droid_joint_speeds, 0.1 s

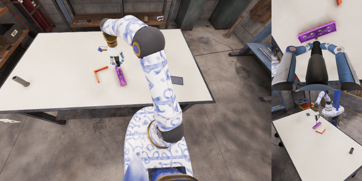R joints -23 37 9 76 -8 69 66, 539 254 163, 2 -4 -100, 84 -54 3, 23, tips 0 -20 146, 16 9 146, -17 9 147. Torso joints 454. Base. Camera 5 148 700, 48 -2 -88, -5 -100 0

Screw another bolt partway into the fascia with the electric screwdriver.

[0.00, 0.00, 0.00, 0.00, 0.00, 0.00, 0.00, 0.94, 0.000, 0.000, 0.000, 0.000, 0.000, 0.000, 0.000, 0.000, 0.000, 0.000, 0.000, 0.000, 0.00]
